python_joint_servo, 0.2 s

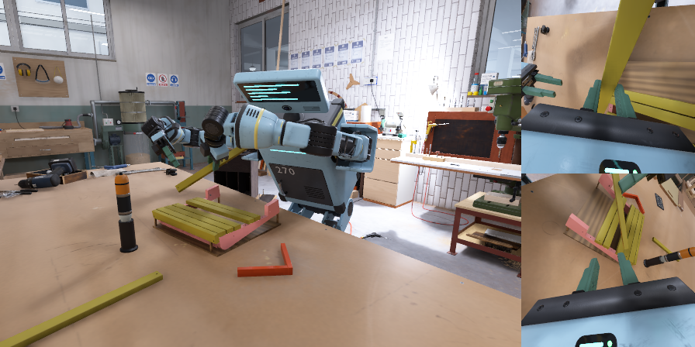R joints 121 77 -71 99 -45 75 -110, 505 -319 948, 12 78 -61, 69 37 62, 34. L joints 136 4 -85 68 -45 80 -131, 485 -126 958, -41 -52 -75, 12 78 -61, 26. Torso joints 262. Base. Camera 1213 629 1153, -78 -58 -22, -60 80 0
right.servo_j([2.106, 1.336, -1.236, 1.735, -0.779, 1.317, -1.913])
right.gripper.move(0.034)
left.servo_j([2.375, 0.069, -1.481, 1.188, -0.794, 1.391, -2.282])
left.gripper.move(0.026)
torso.move(0.262)
base.move(0.000, 0.000, 0.000)

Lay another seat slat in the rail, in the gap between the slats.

right.servo_j([2.107, 1.336, -1.236, 1.737, -0.779, 1.316, -1.911])
left.servo_j([2.375, 0.071, -1.480, 1.191, -0.793, 1.391, -2.282])
left.gripper.move(0.000)
base.move(0.000, 0.001, -0.003)
